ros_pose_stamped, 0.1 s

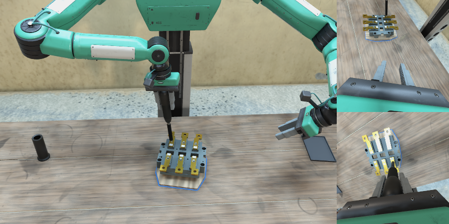R 425 -60 246, 3 11 -99, -25 -96 -12, 35. L 545 315 210, -35 -60 -72, -87 49 1, 36. Camera 1298 -93 864, -80 4 -60, 5 100 0
right_pose: {position: {x: 0.4253, y: -0.0604, z: 0.2458}, orientation: {x: -0.990, y: 0.128, z: -0.005, w: 0.059}}
right_gripper: {position: 0.0351}
left_pose: {position: {x: 0.5445, y: 0.3150, z: 0.2098}, orientation: {x: 0.469, y: -0.799, z: 0.185, w: 0.328}}
left_gripper: {position: 0.0357}

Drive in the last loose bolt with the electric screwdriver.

right_pose: {position: {x: 0.4265, y: -0.0576, z: 0.2451}, orientation: {x: -0.990, y: 0.129, z: -0.007, w: 0.059}}
right_gripper: {position: 0.0004}
left_pose: {position: {x: 0.5447, y: 0.3153, z: 0.2098}, orientation: {x: 0.469, y: -0.799, z: 0.186, w: 0.327}}
